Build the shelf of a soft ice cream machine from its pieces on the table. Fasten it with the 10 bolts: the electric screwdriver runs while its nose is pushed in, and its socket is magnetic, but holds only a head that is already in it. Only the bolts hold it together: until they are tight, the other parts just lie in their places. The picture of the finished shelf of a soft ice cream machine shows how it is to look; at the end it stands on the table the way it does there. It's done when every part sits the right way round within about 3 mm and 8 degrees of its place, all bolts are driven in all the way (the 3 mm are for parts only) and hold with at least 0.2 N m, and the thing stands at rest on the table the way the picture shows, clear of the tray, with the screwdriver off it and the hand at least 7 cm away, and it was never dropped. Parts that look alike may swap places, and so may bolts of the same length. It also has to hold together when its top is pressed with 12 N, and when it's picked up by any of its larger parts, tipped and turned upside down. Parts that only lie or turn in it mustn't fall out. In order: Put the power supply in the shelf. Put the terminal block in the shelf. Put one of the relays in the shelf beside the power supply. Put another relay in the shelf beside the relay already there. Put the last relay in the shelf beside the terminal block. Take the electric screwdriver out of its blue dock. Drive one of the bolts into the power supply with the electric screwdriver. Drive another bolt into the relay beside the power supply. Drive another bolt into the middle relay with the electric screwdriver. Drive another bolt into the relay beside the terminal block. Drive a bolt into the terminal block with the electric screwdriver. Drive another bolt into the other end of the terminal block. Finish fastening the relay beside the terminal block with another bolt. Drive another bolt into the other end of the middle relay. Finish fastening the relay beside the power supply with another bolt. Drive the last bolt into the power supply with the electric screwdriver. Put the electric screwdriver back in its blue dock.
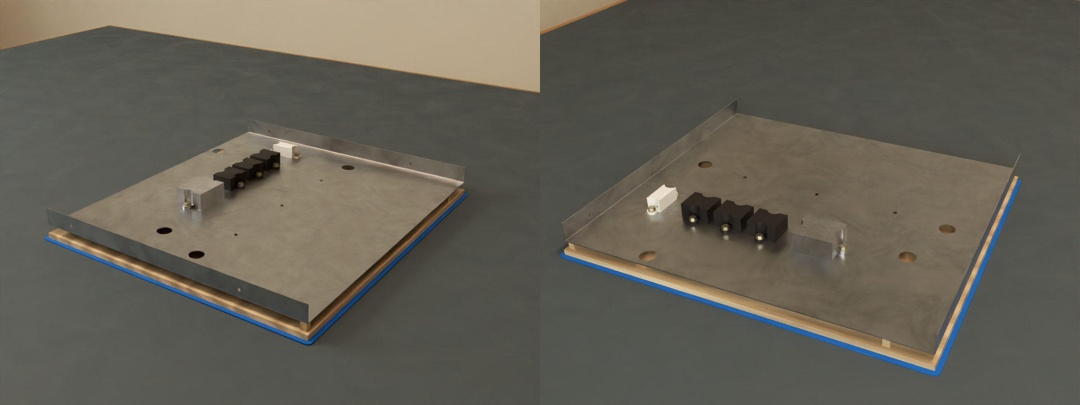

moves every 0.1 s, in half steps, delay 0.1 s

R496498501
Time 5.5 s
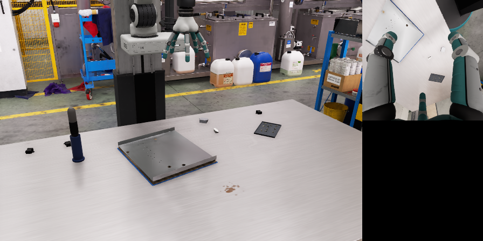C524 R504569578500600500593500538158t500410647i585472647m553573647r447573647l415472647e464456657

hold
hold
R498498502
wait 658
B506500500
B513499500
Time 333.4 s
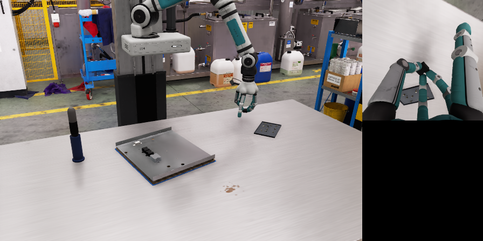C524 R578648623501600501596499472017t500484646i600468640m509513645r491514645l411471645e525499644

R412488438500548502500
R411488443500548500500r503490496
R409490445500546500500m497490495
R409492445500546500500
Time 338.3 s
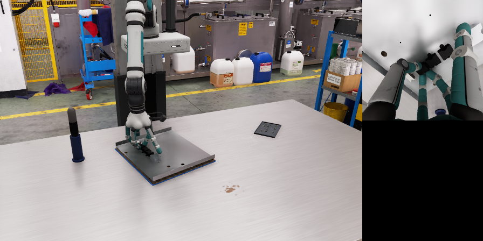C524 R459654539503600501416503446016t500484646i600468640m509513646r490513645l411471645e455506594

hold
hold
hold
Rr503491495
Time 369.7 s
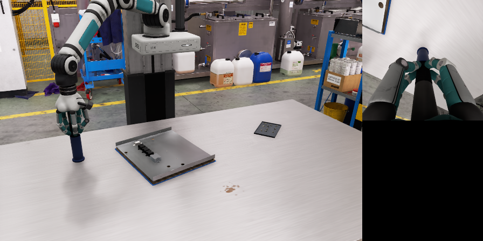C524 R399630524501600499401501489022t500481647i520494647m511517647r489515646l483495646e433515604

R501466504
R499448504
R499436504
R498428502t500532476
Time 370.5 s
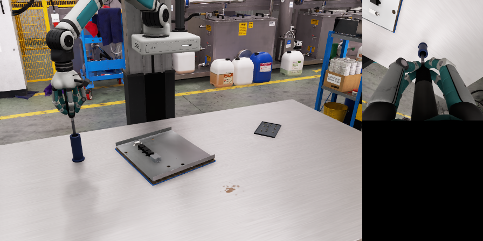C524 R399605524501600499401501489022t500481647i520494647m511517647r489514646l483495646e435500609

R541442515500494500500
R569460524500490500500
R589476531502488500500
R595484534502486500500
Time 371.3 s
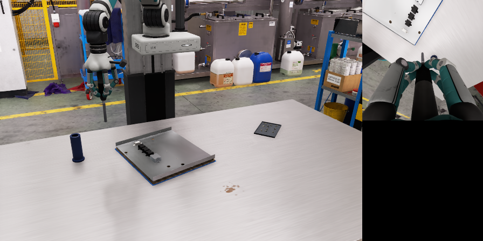C524 R433595535500600500404500472022t500481647i520494647m511517647r489514646l483495646e452479619

R600494539500486498500r526466463
R598496537500486500500t500533476
R598498537500488500500
R600498537502488498500
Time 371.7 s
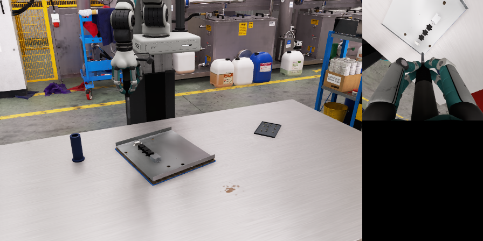C524 R454595542500600500407500462022t500481647i520494647m511517647r489515646l483495646e462473625

R600496537502486498500
R600500537500486500500m476463462
R600500537500486500500t500532476l538513465
R600500537502486500500
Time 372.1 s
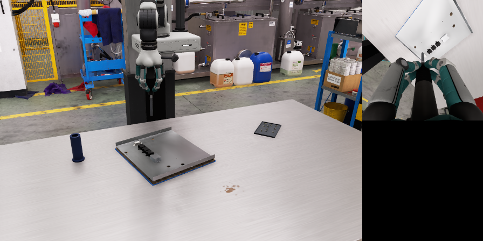C524 R476596550500600501412500453022t500481647i520494647m511517647r489514646l483495646e470469629

R598498537502486498500
R596498540500486498500l538513464
R596496538500486498500t500533476r526466462l539513464
R597498534500486500500i458514462m475463461
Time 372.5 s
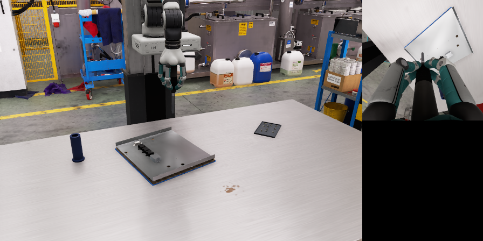C524 R497596558500600501417500444022t500481646i520493647m511517647r489515646l483495646e479467633

R595498530502486500500
R593498530502486498500m476463461
R593496532500486498500i458514463
R595500532500486498500m476463462
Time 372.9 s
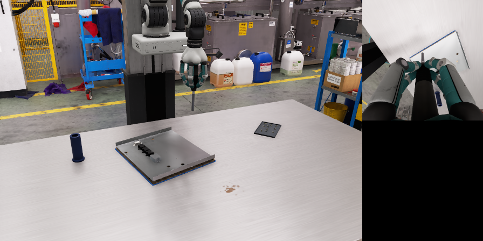C524 R518596564500600501423501436022t500481646i520494647m511517647r489515646l483495646e487468635

R595504530500486498500r526466463l538513465
R597506530502486498500
R597506532502486500500
R595506534500486500500t500532477
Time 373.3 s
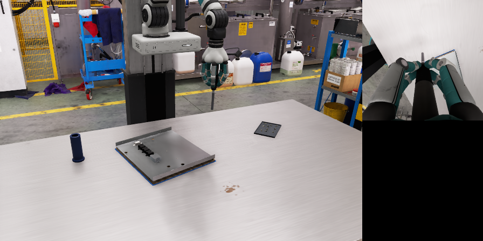C524 R537597570500600502430501429022t500481646i520494647m511517647r489515646l483495646e494470636

R591506535500486498500
R591506533500486498500
R591508533502486498500
R594506536502486498500i459514464r526467463
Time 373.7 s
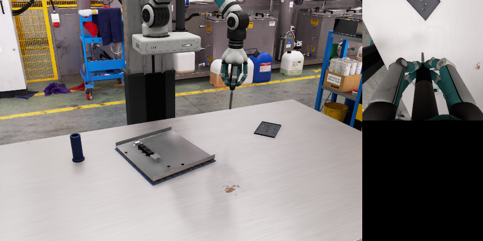C524 R557599576499600502438501422022t500481646i520494647m511517647r489515646l483495646e504474637

R592506539500486498500
R594504540500486498500
R596504540500488500500
R598506536502488500500
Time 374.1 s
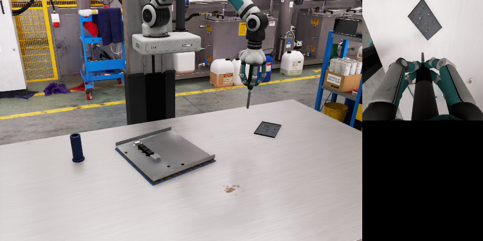C524 R578601584499600502446502416022t500481646i520494647m511517647r489515646l483495646e514480638

R595510530502486498500
R588516529500486498500m477462462
R576518529500488498500
R554514521500492498500
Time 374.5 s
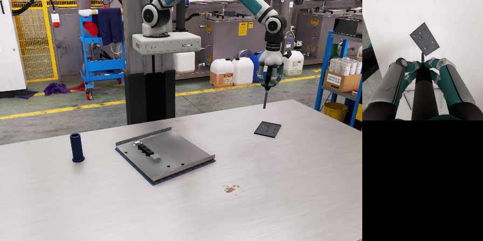C524 R599605591499600503454502411022t500481646i520493647m511517647r489515646l483495646e526489640

R530508511500496498500
hold
hold
hold
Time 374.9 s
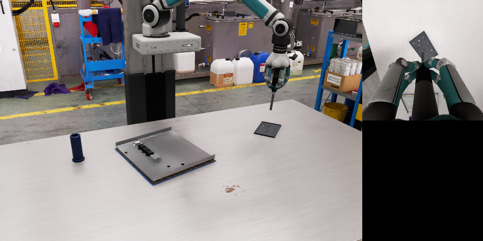C524 R605607593499600503457502410022t500481646i520493647m511517647r489515646l483495646e530495640

R498496500
Ri459515464
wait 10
Ri459516464l537512466
hold
hold
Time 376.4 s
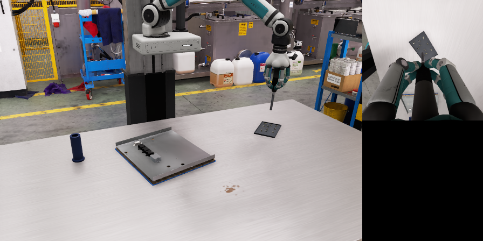C524 R605607593499600503457502410022t500481646i520493647m511517647r489515646l483495646e530495640

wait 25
Ri459516463
hold
hold
hold
hold
hold
Ri459517463
hold
hold
hold
hold
hold
hold
hold
hold
Rl537513466
hold
hold
Rt500531478
hold
hold
hold
hold
hold
Rl537512467
hold
hold
Rl537513467
hold
hold
hold
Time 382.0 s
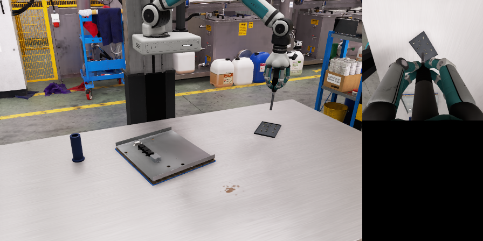C524 R605607593499600503457502410022t500481646i520494647m511517647r489515646l483495646e530495640

hold
hold
hold
hold
hold
hold
Rm477461461
hold
Rm478462462
hold
hold
Rm477461461
hold
hold
Rm478462462
hold
hold
Rm477461461
hold
hold
Rm478462462
Rr527467463
hold
hold
Rr526467463
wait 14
Rl536512468
hold
hold
Rm477461461
hold
hold
hold
hold
hold
hold
hold
hold
hold
hold
hold
Ri459518463
Rt500530479
hold
hold
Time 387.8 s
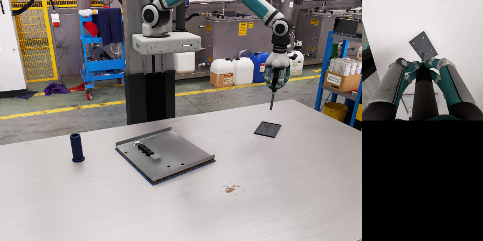C524 R605607593499600503457502410022t500481646i520494647m511517647r489515646l483495646e530495640

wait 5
R497500505
R496508513500498498500
R495518519498496498500
R492524522498496498500
R490528526498496498500
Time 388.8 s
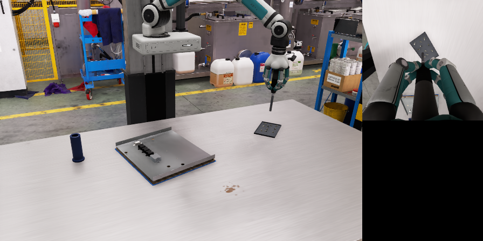C524 R605610595500600502458502409022t500481646i520494647m511517647r489515646l483495646e531494641

R491530530500496498500
R491532530500494498500
R492532526498496498500
R492534526497496496500
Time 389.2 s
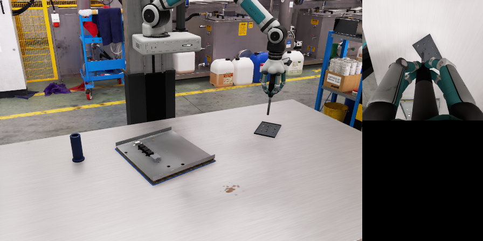C524 R603618601501600501462501408022t500481646i520494647m511517647r489515646l483495646e532495643

R492536526497496496500
R494534523498496498500
R496530521
R497524515500498500500
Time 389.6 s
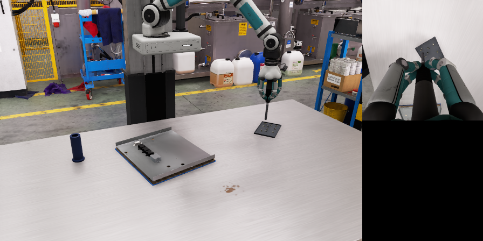C524 R603625606502600499464500407022t500481646i520494647m511517647r489515646l483495646e534496644

R497516507
R498508502
R498504500
R507498503500506498500
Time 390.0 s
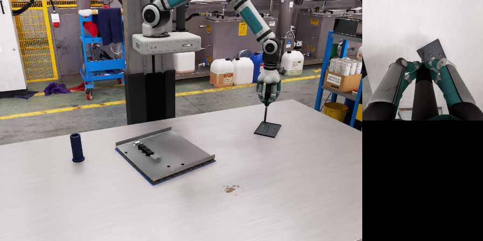C524 R602630607502600499465500406022t500481646i520494647m511517647r489515646l483495646e535498644

R521498504500516498500
R535498500500526500500i459517462
R541498489500536500500
R540498483500538498500l536512469
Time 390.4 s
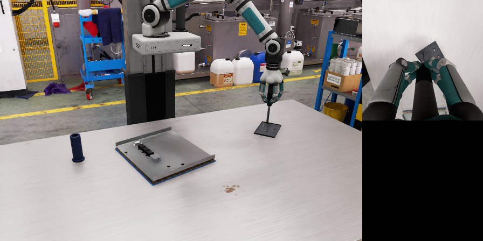C524 R607630607502600499455500411022t500481646i520494647m511517647r489515646l483495646e537501644

R537498481500532498500
R532498488500520500500
R526496497500510500500
R518498501
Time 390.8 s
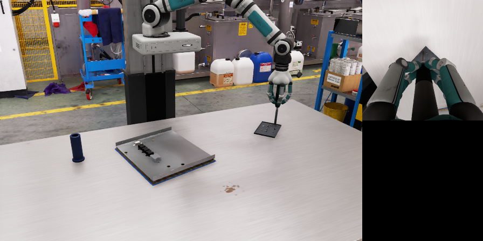C524 R616630604502600499436500423022t500481646i520494647m511517647r489515646l483495646e540509643

R512498500
R506494499
R502490502
R500482502
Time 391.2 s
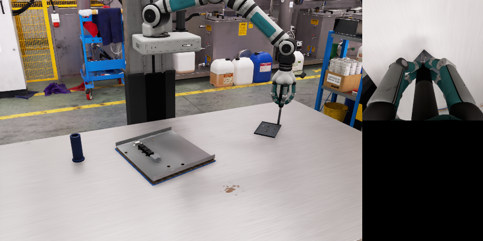C524 R619630603501600498435500424022t500481646i520494647m511517647r489515646l483495646e541511643

R494468501
R492462499
R490462500
R492472501
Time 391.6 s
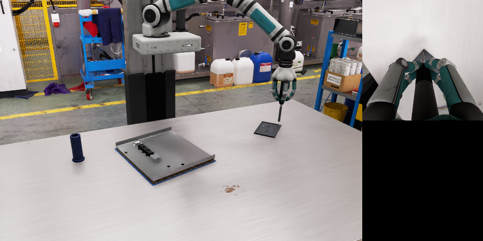C524 R618624604502600499435500424022t500481646i520494647m511517647r489515646l484495646e540506644

hold
hold
hold
hold
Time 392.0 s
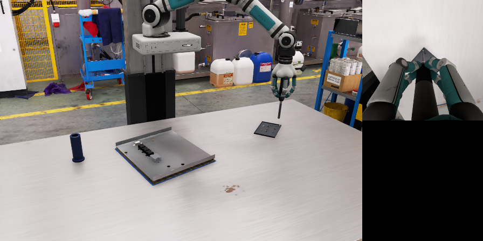C524 R618622604502600499435500424022t500481646i520494647m511517647r489515646l484495646e539505644

hold
hold
hold
hold
hold
hold
hold
Rl535512469
hold
Rr527467463
hold
hold
hold
hold
hold
hold
hold
hold
hold
hold
hold
hold
hold
hold
hold
hold
hold
Rl535512470
hold
hold
hold
hold
hold
hold
hold
hold
hold
hold
hold
hold
hold
hold
hold
hold
Rt500530480
Rm478461460
hold
Ri460517464m478461461
Rt500529480r526468464l534512471
Ri461517465m478462462
Rr526468465l533512472
Ri460517464
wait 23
R491496508493496495500
R483496517484490489500
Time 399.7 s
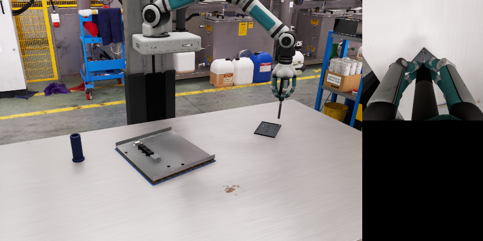C524 R618622604503600497435500424022t500481647i520494647m511517647r489515646l483495646e539504645

R470498526478484481500
R456504528475480476500
R447510524478482469500
R446514516484486464500t500528481l533511473
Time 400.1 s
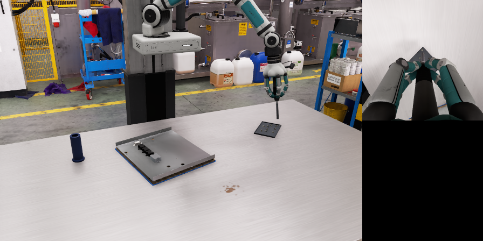C524 R611623608518597483444496417022t500481647i520494647m511517647r489515646l483495646e535493649

R445516510489492463500
R445518508493498461500i461517465m479462462
R448520507497498460500r526469465l533512473
R452524502495498460500
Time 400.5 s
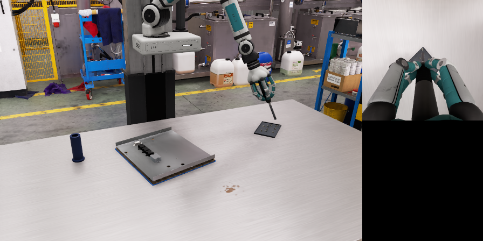C524 R600628610548585478449507414022t500481647i520494647m511517647r489515646l483495646e527485648

R456528502497496460500i460517464
R453530500499496460500
R453532500503496459500
R455536498506498456500
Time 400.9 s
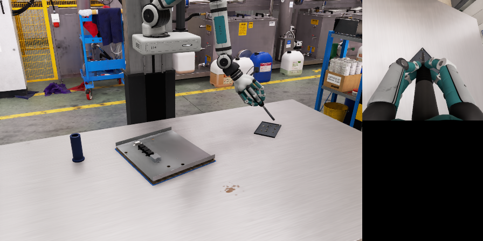C524 R592634610568570478454518413022t500481647i520494647m511517647r489515646l483495646e527490641

R460540495508498456500
R464542494511500457500
R471536495509500462500
R477530498507500470500i460518464
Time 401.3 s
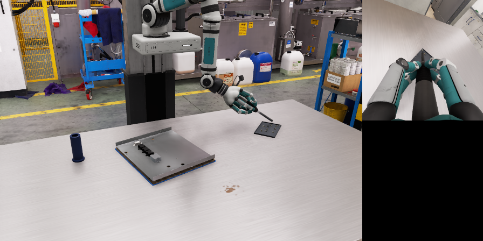C524 R584643609588544483464539415022t500481647i520494647m511517647r489515646l483495646e527513622

R486518500505502481500t500529481
hold
R498498500500500498500
Rt500528481i461517465l533511473
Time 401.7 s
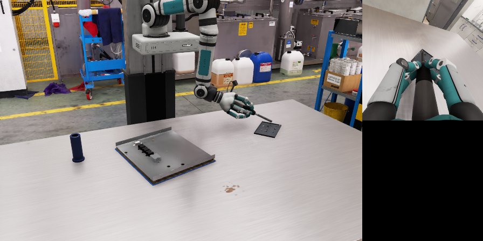C524 R583645609591537483467543416022t500482647i520494647m511517647r489515646l483495646e526520619

Ri461517466m479462463
Ri462517466r526469466l532511474
hold
Ri461517465
hold
hold
Ri461517466
hold
hold
Rm479462464
hold
hold
Rt500527482l532511475
hold
hold
hold
hold
hold
Ri462518466r526470467
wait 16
Rl531511475
hold
Ri461517466
hold
hold
hold
hold
R498498500
R506500499
R514504500
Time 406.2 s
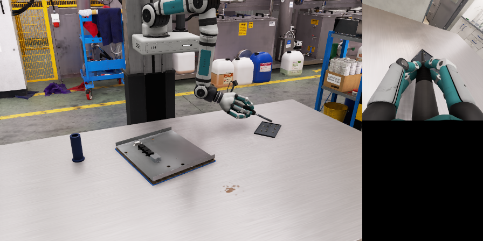C524 R583645609591537483467543416022t500481647i520494647m511517647r489515646l483495646e526520619

R518510499
R518512499
R512512500
R506508501
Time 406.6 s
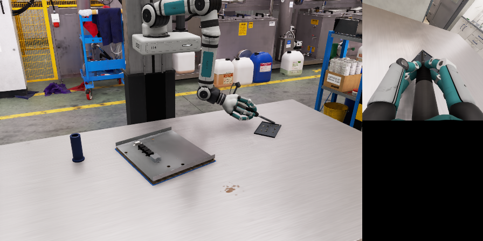C524 R587648609591537483467543416022t500481647i520494647m511517647r489515646l483495646e528523620

R498506502
R496504503i462518467
hold
Ri462518466
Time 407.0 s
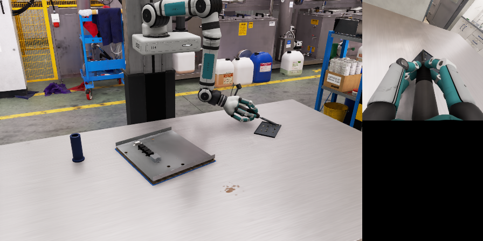C524 R588650609592536483467543416022t500481647i520494647m512517647r490515646l484495646e529525620

hold
Rm478463463
hold
hold
hold
Rr526469466
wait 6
R502496502
